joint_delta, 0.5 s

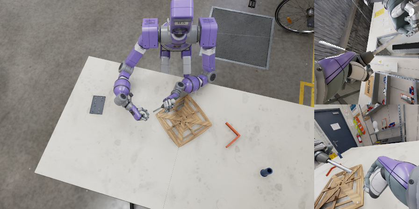R joints 55 37 -4 88 88 -71 12, 559 -204 112, -14 81 -57, 99 17 0, 0, tips 18 40 106, 19 53 107, 6 45 63, -10 43 56. L joints 59 11 -50 107 -65 -33 28, 596 -62 244, 99 10 -2, -9 72 -69, 0, tips 35 -63 103, 20 -36 69, 5 -35 68, -9 -32 63. Torso joints 354. Base. Camera 1170 -88 1689, -40 -4 -92, -1 100 -3

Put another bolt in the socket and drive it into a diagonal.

R500500500501500500501500t501504498i501496498m500499500r500500500 L492469497437384539599500t499499500i501490488m500491493r499492490 B500500500
